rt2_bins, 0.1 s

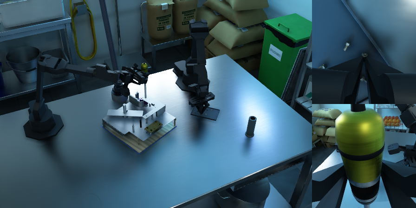R 213 85 279, -30 89 -34, 95 32 1, 34. L 348 358 15, 0 0 -100, 6 -100 0, 2. Camera 1635 -504 1308, -71 32 -63, 42 91 -1

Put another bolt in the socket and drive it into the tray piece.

0 128 128 127 128 128 128 142 128 128 128 128 128 128 255
